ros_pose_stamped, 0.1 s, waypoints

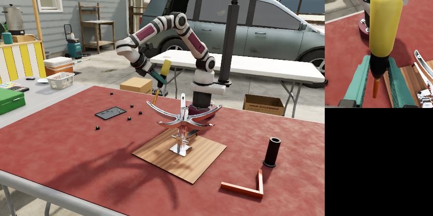R 260 -147 245, -62 42 -66, 55 83 1, 29. Camera 1217 218 557, -86 -32 -40, -36 93 3
pose: {position: {x: 0.2602, y: -0.1467, z: 0.2447}, orientation: {x: -0.260, y: -0.873, z: -0.123, w: 0.394}}
gripper: {position: 0.0295}

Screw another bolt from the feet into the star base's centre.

pose: {position: {x: 0.2446, y: -0.2010, z: 0.2241}, orientation: {x: -0.131, y: -0.889, z: -0.043, w: 0.437}}
gripper: {position: 0.0000}
